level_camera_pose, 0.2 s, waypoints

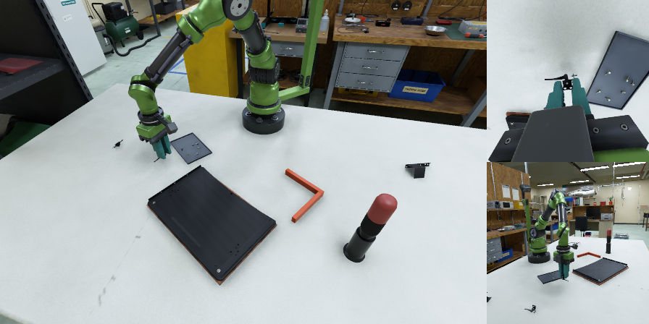R -271 493 573, 0 100 0, 47 0 88, 17. Camera 542, -2 69 73, 100 2 0
R432623393500600500547500588017

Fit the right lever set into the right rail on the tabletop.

R434622392500600500544500590014
